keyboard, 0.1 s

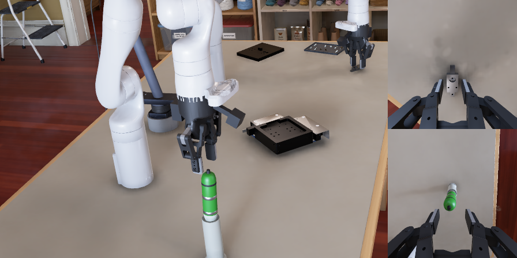R -48 586 1055, 0 100 0, -50 0 -86, 50. L 511 821 2076, 0 100 0, -57 0 82, 36. Camera 851, -5 44 90, 99 12 0

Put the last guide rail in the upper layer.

L> x36
